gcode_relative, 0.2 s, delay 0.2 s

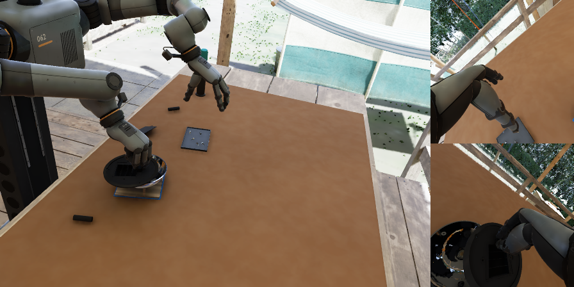R 504 -202 880, 6 0 -100, 98 -19 6, 0, tips 16 38 124, 24 54 125, 6 45 63, -14 43 56. L 605 42 991, 0 0 -100, -100 0 0, 96, tips 17 13 122, 29 -106 123, 6 -107 125, -18 -107 121. Base. Camera 869 -894 1478, -19 81 -55, 95 29 10

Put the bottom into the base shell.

T1 G91 G1 X0.4 Y25.2 Z-8.5 A-0.3 B0.2 C0.0 S0.0
